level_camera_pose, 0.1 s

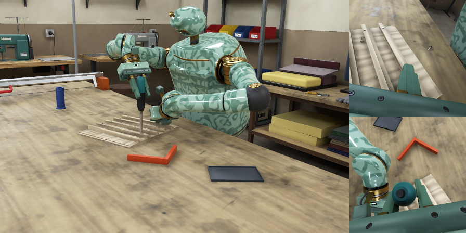R -111 267 1268, 35 80 -49, -81 0 -58, 29. L -61 403 1417, -31 51 80, 94 1 35, 0. Base. Camera 439, 0 26 96, 100 -2 0
R472567567535580451419500442029 L485601604469551580594501535000 B500500500

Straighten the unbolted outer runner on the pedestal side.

R472563567535580451419500442001 L485602604470553579593500536000
